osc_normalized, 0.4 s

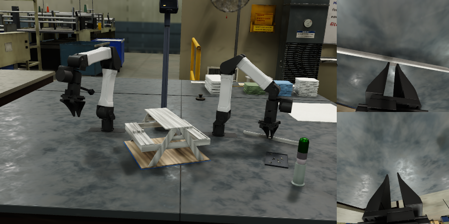R 268 -398 145, 25 -7 -97, 25 97 0, 23. L 129 558 26, 7 -4 -100, 54 84 0, 17. Camera 1751 82 589, -96 -3 -27, -4 100 3

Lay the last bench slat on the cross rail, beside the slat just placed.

[0.000, 0.000, 0.000, 0.000, 0.000, 0.000, 0.39, -0.012, 0.016, 0.005, -0.132, -0.268, 0.257, 0.60]
